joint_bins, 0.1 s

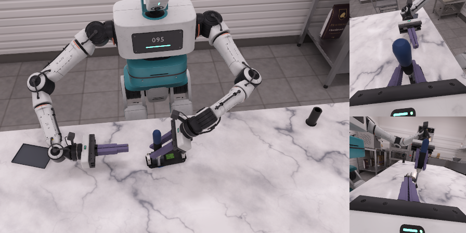R joints 43 57 -65 75 -17 74 -111, 455 -178 838, 1 100 -7, 100 -1 0, 2. L joints 72 21 -69 77 103 -68 -47, 512 -70 874, -8 -71 -70, -100 9 3, 30. Torso joints 275. Base. Camera 1164 -101 1821, -65 11 -76, 16 99 0

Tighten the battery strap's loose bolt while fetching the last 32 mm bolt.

128 128 128 128 128 128 128 0 128 128 128 128 128 128 128 0 128 128 128 128
